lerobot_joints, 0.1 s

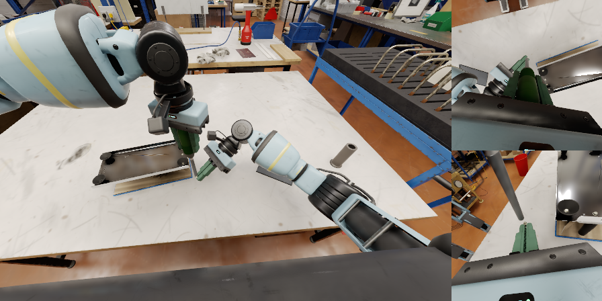R joints 77 12 -53 75 100 -82 107, 468 61 94, -43 73 -53, 86 50 0, 2. L joints 131 25 -91 102 104 -92 54, 464 69 256, -1 0 -100, 40 92 0, 30. Torso joints 401. Base. Camera 194 -6 542, 65 -5 -76, -8 -100 0
{"right_j1.pos": 77.0, "right_j2.pos": 11.7, "right_j3.pos": -53.5, "right_j4.pos": 75.0, "right_j5.pos": 100.1, "right_j6.pos": -82.3, "right_j7.pos": 106.9, "right_grip.pos": 2, "left_j1.pos": 131.1, "left_j2.pos": 24.6, "left_j3.pos": -91.2, "left_j4.pos": 102.1, "left_j5.pos": 103.6, "left_j6.pos": -91.8, "left_j7.pos": 54.0, "left_grip.pos": 28, "t1.pos": 400.5, "forward.pos": 0.0, "left.pos": 0.0, "turn_left.pos": 0.0}

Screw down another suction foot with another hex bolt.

{"right_j1.pos": 77.0, "right_j2.pos": 11.8, "right_j3.pos": -53.5, "right_j4.pos": 75.1, "right_j5.pos": 100.1, "right_j6.pos": -82.3, "right_j7.pos": 107.0, "right_grip.pos": 0, "left_j1.pos": 130.0, "left_j2.pos": 24.9, "left_j3.pos": -91.7, "left_j4.pos": 102.7, "left_j5.pos": 102.4, "left_j6.pos": -90.9, "left_j7.pos": 54.2, "left_grip.pos": 1, "t1.pos": 400.6, "forward.pos": -0.1, "left.pos": -0.1, "turn_left.pos": 0.0}
